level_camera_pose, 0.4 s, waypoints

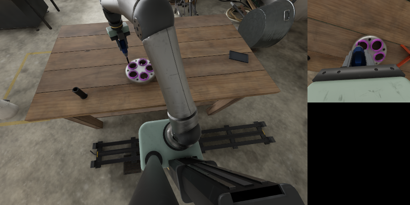R -191 451 581, 1 100 1, 89 -2 47, 33. Base. Camera 630, 0 91 40, 100 0 0
R452613395501600501589498547033 B500500500

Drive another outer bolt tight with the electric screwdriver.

R452613395501600500589499547023
